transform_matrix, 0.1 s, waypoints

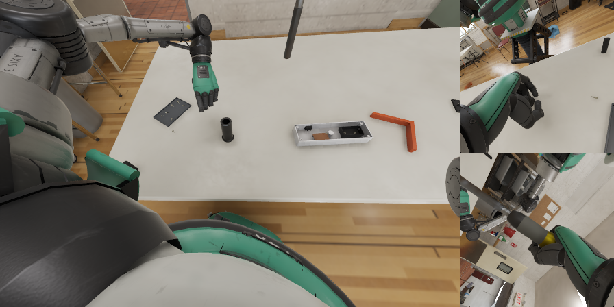R 443 122 514, 57 82 -7, -82 57 -5, 0, tips 35 65 102, 20 36 70, 6 35 70, -9 31 64, -22 31 61. L 433 318 110, -17 10 -98, 78 63 -7, 2, tips 17 -35 107, 19 -59 108, 6 -44 74, -10 -40 66, -21 -39 59. Base. Head 26 54. Camera 124 32 501, 41 25 -88, 43 -90 -6
right matrix: 0.006 -0.821 0.570 0.443 -0.085 0.568 0.819 0.122 -0.996 -0.053 -0.066 0.514; gripper: 0.000; thumb: 0.035 0.065 0.102; index: 0.020 0.036 0.070; middle: 0.006 0.035 0.070; ring: -0.009 0.031 0.064; little: -0.022 0.031 0.061
left matrix: -0.607 0.776 -0.174 0.433 0.773 0.627 0.100 0.318 0.187 -0.073 -0.980 0.110; gripper: 0.002; thumb: 0.017 -0.035 0.107; index: 0.019 -0.059 0.108; middle: 0.006 -0.044 0.074; ring: -0.010 -0.040 0.066; little: -0.021 -0.039 0.059
base: 0.000 0.000 0.000
head: 0.446 0.941

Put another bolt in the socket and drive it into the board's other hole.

right matrix: 0.005 -0.819 0.574 0.443 -0.091 0.572 0.815 0.122 -0.996 -0.057 -0.071 0.513; thumb: 0.034 0.073 0.097; index: 0.021 0.044 0.056; middle: 0.005 0.043 0.058; ring: -0.010 0.041 0.054; little: -0.023 0.039 0.050
left matrix: -0.365 0.927 -0.088 0.415 0.927 0.370 0.061 0.353 0.089 -0.059 -0.994 0.085; thumb: 0.018 -0.034 0.107; index: 0.019 -0.060 0.108; middle: 0.006 -0.043 0.073; ring: -0.010 -0.041 0.066
head: 0.433 0.942
